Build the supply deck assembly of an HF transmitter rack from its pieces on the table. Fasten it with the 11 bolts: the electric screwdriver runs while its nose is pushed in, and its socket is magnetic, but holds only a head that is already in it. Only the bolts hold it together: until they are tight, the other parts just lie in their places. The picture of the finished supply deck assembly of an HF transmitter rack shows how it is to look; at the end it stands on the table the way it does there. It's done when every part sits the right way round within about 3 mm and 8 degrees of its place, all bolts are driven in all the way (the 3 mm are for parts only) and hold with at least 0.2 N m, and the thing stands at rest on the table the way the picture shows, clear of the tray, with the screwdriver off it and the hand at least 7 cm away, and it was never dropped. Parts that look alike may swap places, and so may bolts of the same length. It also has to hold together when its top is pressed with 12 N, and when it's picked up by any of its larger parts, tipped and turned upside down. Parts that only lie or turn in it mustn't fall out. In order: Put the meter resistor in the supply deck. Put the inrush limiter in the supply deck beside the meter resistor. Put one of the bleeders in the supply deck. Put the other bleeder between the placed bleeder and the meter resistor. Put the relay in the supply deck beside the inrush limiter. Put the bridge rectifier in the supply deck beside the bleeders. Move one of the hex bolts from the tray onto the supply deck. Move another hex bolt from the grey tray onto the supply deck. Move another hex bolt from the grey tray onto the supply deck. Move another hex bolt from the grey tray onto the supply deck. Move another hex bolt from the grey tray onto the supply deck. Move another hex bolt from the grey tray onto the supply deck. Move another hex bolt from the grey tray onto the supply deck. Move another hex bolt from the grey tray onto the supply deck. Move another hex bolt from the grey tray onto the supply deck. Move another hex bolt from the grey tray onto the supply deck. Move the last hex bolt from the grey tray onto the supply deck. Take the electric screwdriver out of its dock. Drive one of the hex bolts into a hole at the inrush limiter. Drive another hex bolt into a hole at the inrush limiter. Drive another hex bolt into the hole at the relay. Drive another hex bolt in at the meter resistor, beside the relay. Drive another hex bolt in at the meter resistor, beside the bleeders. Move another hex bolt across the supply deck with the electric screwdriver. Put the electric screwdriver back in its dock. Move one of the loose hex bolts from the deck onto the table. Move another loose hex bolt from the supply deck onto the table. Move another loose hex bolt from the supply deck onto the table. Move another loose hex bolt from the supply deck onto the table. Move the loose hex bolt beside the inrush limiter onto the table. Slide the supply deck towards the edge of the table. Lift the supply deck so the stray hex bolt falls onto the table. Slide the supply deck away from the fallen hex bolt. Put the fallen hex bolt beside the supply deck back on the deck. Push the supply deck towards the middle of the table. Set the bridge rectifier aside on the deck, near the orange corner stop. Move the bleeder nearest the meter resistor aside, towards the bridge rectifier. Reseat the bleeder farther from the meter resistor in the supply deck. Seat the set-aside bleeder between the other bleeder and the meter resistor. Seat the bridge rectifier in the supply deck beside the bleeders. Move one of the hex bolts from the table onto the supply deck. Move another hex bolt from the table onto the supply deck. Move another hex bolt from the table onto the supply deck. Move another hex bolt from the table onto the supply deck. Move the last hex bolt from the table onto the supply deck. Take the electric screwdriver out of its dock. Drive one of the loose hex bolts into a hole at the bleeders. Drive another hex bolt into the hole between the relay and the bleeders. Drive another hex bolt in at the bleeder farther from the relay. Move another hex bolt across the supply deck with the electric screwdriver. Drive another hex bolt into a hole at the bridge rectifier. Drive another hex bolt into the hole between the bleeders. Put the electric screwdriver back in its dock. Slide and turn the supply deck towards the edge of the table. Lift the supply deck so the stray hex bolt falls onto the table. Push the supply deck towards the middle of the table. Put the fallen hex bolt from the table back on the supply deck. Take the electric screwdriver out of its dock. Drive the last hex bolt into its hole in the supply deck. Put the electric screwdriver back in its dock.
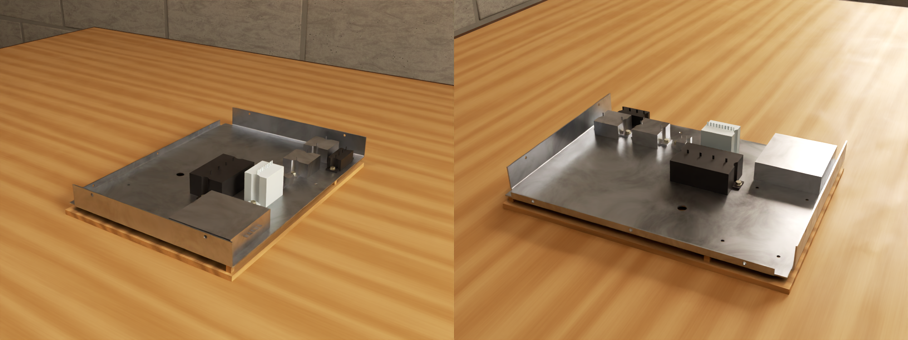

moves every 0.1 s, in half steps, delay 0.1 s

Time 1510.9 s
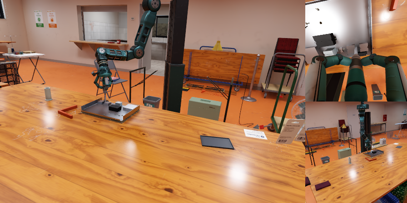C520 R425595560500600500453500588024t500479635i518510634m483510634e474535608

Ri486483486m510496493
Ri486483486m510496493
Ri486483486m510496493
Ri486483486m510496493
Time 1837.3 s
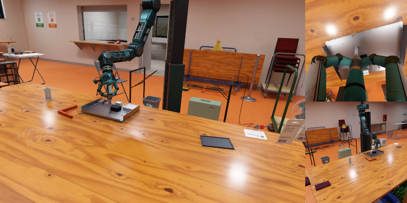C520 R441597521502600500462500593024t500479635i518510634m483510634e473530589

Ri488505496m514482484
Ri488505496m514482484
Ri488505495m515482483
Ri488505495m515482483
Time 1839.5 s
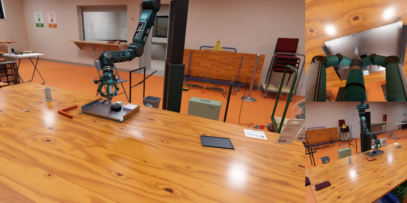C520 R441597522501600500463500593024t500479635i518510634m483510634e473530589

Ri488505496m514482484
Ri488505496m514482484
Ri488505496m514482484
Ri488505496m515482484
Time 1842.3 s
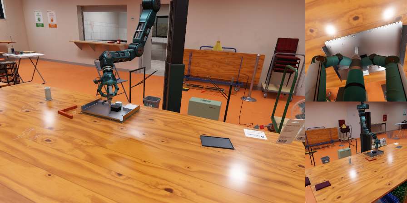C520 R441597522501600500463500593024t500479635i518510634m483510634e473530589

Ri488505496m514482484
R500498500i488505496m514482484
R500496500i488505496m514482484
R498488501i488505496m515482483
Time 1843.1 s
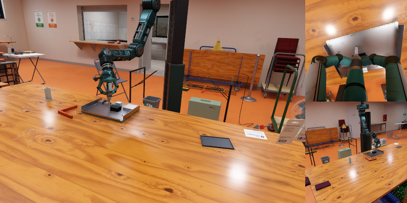C520 R440592522501600500463500593024t500479635i518510634m483510634e473530590

R480468545i488505496m515482483
R471478566i488505496m515482484
R464490582i488505496m514482484
R457498595i488505496m514482484
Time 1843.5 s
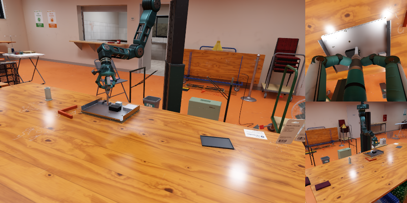C520 R435587533501600500463500593024t500479635i518510634m483510634e474532595

R454502598i488505496m515482484
R458506590i488505496m515482483
R466512578i488505496m515482483
R475514557i488505496m514482484
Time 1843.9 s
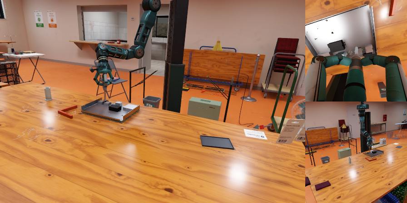C520 R426588553501600500463501593024t500479635i518510634m483510634e474535604

R484516540i488504496m514482484
R492516522i488504496m515482483
R498514510i488504496m515482483
R500508503i488504495m515482483
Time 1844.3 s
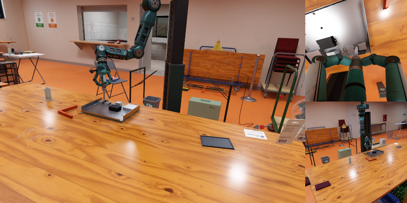C520 R423591560501600500463500593024t500479635i518510634m483510634e474535608

Ri488504496m514482484
Ri488504496m514482484
Ri488504496m515482483
Ri488504496m515482483
Ri488504495m515482483
Ri488504496m514482484
Ri488504496m514482484
Ri488504496m515482483
Ri488504496m515482483
Ri488504495m515482483
Ri488504496m514482484
R500502500i488504496m514482484
R498506501i488504495m515482483
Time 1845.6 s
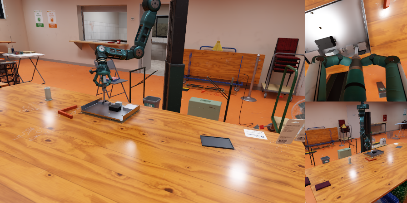C520 R423592561501600501463500593024t500479635i518510634m483510634e474535608

R498508501i488504496m515482483
R500506500i488504495m515482483
R500504500i488504496m514482484
Ri488504496m514482484
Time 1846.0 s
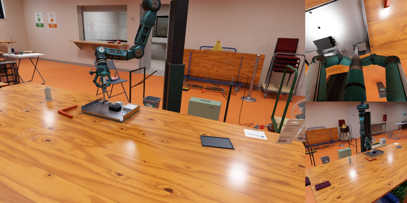C520 R423594561501600501463500593024t500479635i518510634m483510634e474535608

Ri488504495m515482483
Ri488504496m515482483
Ri488504495m515482483
Ri488504496m514482484
Ri488504496m514482484
R500500500i488504495m515482483
R500502500i488504496m515482483
R498502501i488504495m515482483
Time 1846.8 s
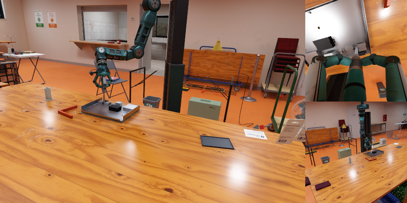C520 R423594561501600501463500593024t500479635i518510634m483510634e474535608

R498502501i488504496m514482484
Ri488504496m514482484
Ri488504495m515482483
Ri488504495m515482483
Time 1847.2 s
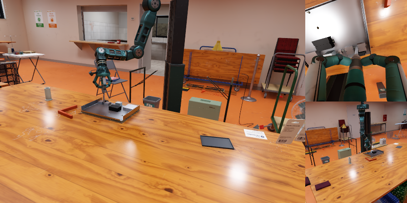C520 R423595561501600500463500593024t500479635i518510634m483510634e473535608

Ri488504495m515482483
Ri488504496m514482484
Ri488504496m514482484
R501500502i488504495m515482483
Ri488504495m515482483
R501502502i488504495m515482483
Ri488504496m514482484
Ri488504496m514482484
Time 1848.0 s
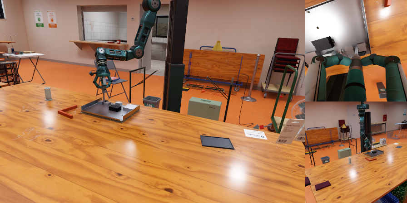C520 R423595561501600501463500593024t500479635i518510634m483510634e473535608

Ri488504495m515482483
Ri488504495m515482483
Ri488504495m515482483
Ri488504496m514482484
Ri488504496m514482484
Ri488504495m515482483
R500500500i488504495m515482483
Ri488504495m515482483
Ri488504496m514482484
Ri488504496m514482484
Ri488504495m515482483
Ri488504495m515482483
Ri488504495m515482483
Ri488504496m514482484
R502500499i488504496m514482484
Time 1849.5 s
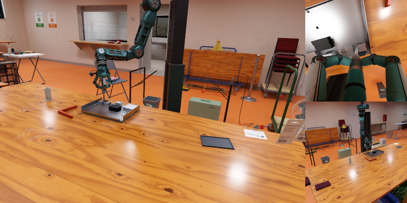C520 R423596561501600500463500593024t500479635i518510634m483510634e473535608

Ri488504495m515482483
Ri488504495m515482483
Ri488504495m515482483
Ri488504496m514482484
Ri488504496m514482484
Ri488504495m515482483
Ri488504495m515482483
R501500502i488504495m515482483
Ri488504496m514482484
Ri488504496m514482484
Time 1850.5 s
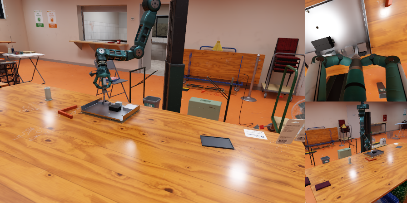C520 R423596561501600501463500593024t500479635i518510634m483510634e474535608

R500500500i488504495m515482483
Ri488504495m515482483
Ri488504495m515482483
Ri488504495m514482483
Ri488504496m514482484
Ri488504495m514482483
Ri488504495m515482483
Ri488504495m515482483
Ri488504495m514482483
Ri488504496m514482484
R500496500i488504495m514482483
R500492500i488504495m515482483
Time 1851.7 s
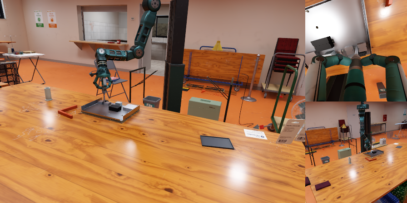C520 R423596561501600501463500593024t500479635i518510634m483510633e474535608

R498488501i488504495m515482483
R500482503i488504495m514482483
R501480502i488504496m514482484
R503482500i488504495m514482483
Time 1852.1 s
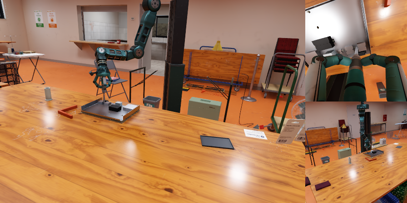C520 R423594561501600500463500593024t500479635i518510634m483510633e474535608

R503488500i487504495m515482483
Ri487504495m515482483
Ri488504495m514482483
Ri488504496m514482484
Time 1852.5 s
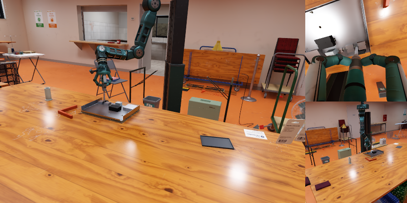C520 R423592561501600501463500593024t500479635i518510634m483510633e474535608

Ri487504495m514482483
Ri487504495m515482483
Ri487504495m515482483
Ri487504495m514482483
Ri487504495m514482483
Ri487504495m514482483
Ri487504495m515482483
Ri487504495m515482483
Ri487504495m514482483
Ri487504495m514482483
Ri487504495m514482483
Ri487504495m515482483
Ri487504495m515482483
Ri487504495m514482483
Ri487504495m514482483
Ri487504495m514482483
Ri487504495m515482483
Ri487504495m515482483
Ri487504495m514482483
Ri487504495m514482483
Ri487504495m514482483
Ri487504495m515482483
Ri487504495m515482483
Ri487504495m514482483
Ri487504495m514482483
Ri487504495m514482483
Ri487504495m515482483
Ri487504495m515482483
Ri487504495m514482483
Ri487504495m514482483
Ri487504495m514482483
Ri487504495m515482483
Ri487504495m515482483
Ri487504495m514482483
Ri487504495m514482483
Ri487504495m514482483
Ri487504495m515482483
R500492500i487504495m515482483
R500488497i487504495m514482483
R506482485i487504495m514482484
R514478470i487504495m514482483
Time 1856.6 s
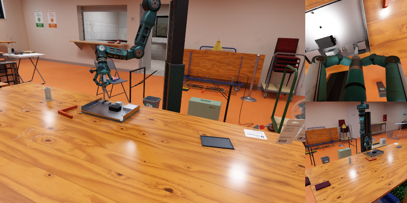C520 R423591561501600500463500593024t500479635i518510634m483510633e474535608

R525476448i487504495m515482483
R531480428i487504495m515482483
R535486411i487504495m514482483
R539494403i487504495m514482483
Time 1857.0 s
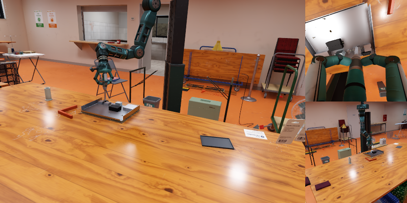C520 R428586551501600501463500593024t500479635i518510634m483510633e474535604

R537498404i487504495m515482483
R535502411i487504495m515482483
R529506429i487504495m515482483
R523510447i487504495m514482483
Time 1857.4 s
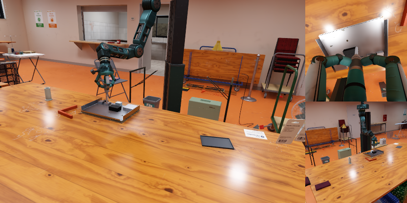C520 R435586531501600501463499593024t500479635i518510634m483510633e473532594

R513510469i487504495m514482484
R507512486i487504495m514482483
R502508496i487504495m515482483
Ri487504495m515482483
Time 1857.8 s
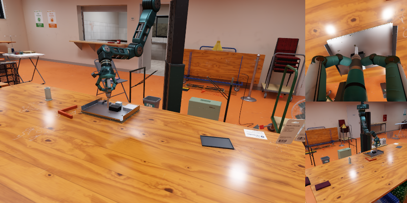C520 R438589523501600501463500593024t500479635i518510634m483510633e472530590

Ri487504495m514482483
Ri487504495m514482484
Ri487504495m514482483
Ri487504495m515482483
Ri487504495m515482483
Ri487504495m514482483
Ri487504495m514482484
Ri487504495m514482483
Ri487504495m515482483
Ri487504495m515482483
Ri487504495m514482483
Ri487504495m514482484
Ri487504495m514482483
Ri487504495m515482483
Ri487504495m514482483
Ri487504495m514482484
Ri487504495m514482483
Ri487504495m515482483
Ri487504495m514482483
Ri487504495m514482484
Ri487504495m514482483
Ri487504495m515482483
Ri487504495m514482483
Ri487504495m514482484
Ri487504495m514482483
Ri487504495m515482483
Ri487504495m514482483
Ri487504495m514482484
Ri487504495m514482484
Ri487504495m515482483
Ri487504495m515482483
Ri487504495m514482484
Ri487504495m514482484
Ri487504495m514482483
Ri487504495m515482483
Ri487504495m514482483
Ri487504495m514482484
Ri487504495m514482484
Ri487504495m514482483
Ri487504495m515482483
Ri487504495m514482483
Ri487504495m514482484
Ri487504495m514482484
Ri487504495m514482483
Ri487504495m515482483
Ri487504495m514482483
Ri487504495m514482484
Ri487504495m514482484
Ri487504495m514482483
Ri487504495m515482483
Ri487504495m514482483
Ri487504495m514482484
Ri487504495m514482484
Ri487504495m514482483
Ri487504495m515482483
Ri487504495m514482483
Ri487504495m514482484
Ri487504495m514482484
Ri487504495m514482483
Ri487504495m515482483
Ri487504495m514482483
Ri487504495m514482484
Ri487504495m514482484
Ri487504495m514482483
Ri487504495m515482483
Ri487504495m514482483
Ri487504495m514482484
Ri487504495m514482484
Ri487504495m514482483
Ri487504495m515482483
Ri487504495m514482483
Ri487504495m514482484
Ri487504495m514482484
Ri487504495m514482483
Ri487504495m515482483
Ri487504495m514482484
Ri487504495m514482484
Ri487504495m514482484
Ri487504495m515482483
Ri487504495m515482483
Ri487504495m514482484
Ri487504495m514482484
Ri487504495m514482484
Ri487504495m514482483
Ri487504495m514482483
Ri487504495m514482484
Ri487504495m514482484
Ri487504495m514482484
Ri487504495m514482483
Ri487504495m514482483
Ri487504495m514482484
Ri487504495m514482484
Ri487504495m514482484
Ri487504495m514482484
Ri487504495m514482484
Ri487504495m514482484
Ri487504495m514482484
Ri487504495m514482484
Ri487504495m514482484
Ri487504495m514482484
Ri487504495m514482484
Ri487504495m514482484
Ri487504495m514482484
Ri487504495m514482484
Ri487504495m514482484
Ri487504495m514482484
R498500494500504500500i487504495m514482484
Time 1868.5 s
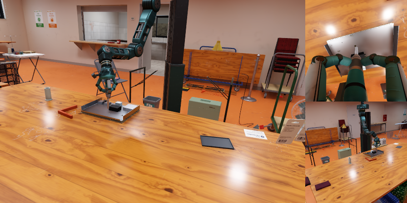C520 R439589523501600501463500593024t500479635i518510634m483510633e473530590

R496504485500510500500i487504495m514482484
R491504471500520497500i487504495m514482484
R487504459500530497500i487504495m514482484
R486504462499528498500i487504495m515482483
